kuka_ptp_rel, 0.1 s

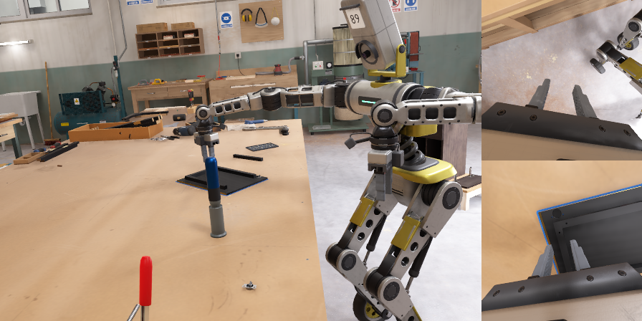R joints 92 42 -111 26 107 -84 -38, 548 -512 60, -2 -1 -100, -36 93 0, 34. L joints 122 80 -118 118 -84 91 -21, 354 353 123, -1 0 -100, -85 -53 1, 45. Torso joints 306. Base. Camera 1077 1181 521, -36 -90 -26, -92 39 -8

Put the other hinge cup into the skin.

R: PTP_REL {A1 0.77, A2 0.04, A3 0.20, A4 -0.04, A5 -0.40, A6 -0.82, A7 -0.05}
